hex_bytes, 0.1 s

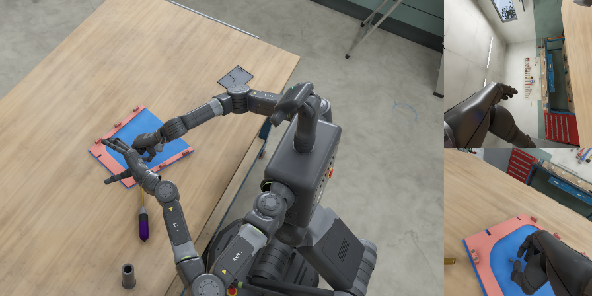R -119 1616 1098, -10 97 -22, -95 -3 33, 0, tips 17 36 106, 18 58 108, 6 43 74, -10 40 66, -21 39 59. L -194 1305 870, -94 33 9, 8 48 -87, 96, tips 15 12 123, 21 -106 124, 4 -107 125, -13 -107 121, -27 -101 104. Base. Camera 1631, 10 80 59, 99 -12 0

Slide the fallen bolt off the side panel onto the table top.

80080180F800800800FFF800800800800800800800800800800800800800800800800800800800800800000800800800800800800800800800800800800800800800800800800
